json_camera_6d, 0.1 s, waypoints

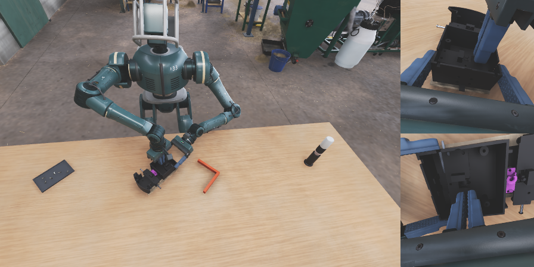R -193 137 944, -5 65 76, -58 59 -56, 5. L -154 132 955, -65 71 -26, -75 -54 40, 93. Base. Camera 863, 6 -65 -75
{"right": {"position": [-0.193, 0.137, 0.944], "rotation": [0.812, 0.468, -0.348, -0.581, 0.595, -0.556], "gripper": 0.005}, "left": {"position": [-0.154, 0.132, 0.955], "rotation": [-0.145, -0.450, -0.881, -0.745, -0.536, 0.396], "gripper": 0.093}, "base": [0.000, 0.000, 0.000]}

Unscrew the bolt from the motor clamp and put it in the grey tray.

{"right": {"position": [-0.194, 0.137, 0.944], "rotation": [0.813, 0.468, -0.346, -0.580, 0.595, -0.557], "gripper": 0.000}, "left": {"position": [-0.155, 0.131, 0.955], "rotation": [-0.138, -0.443, -0.886, -0.748, -0.539, 0.386], "gripper": 0.084}, "base": [0.000, 0.000, 0.000]}
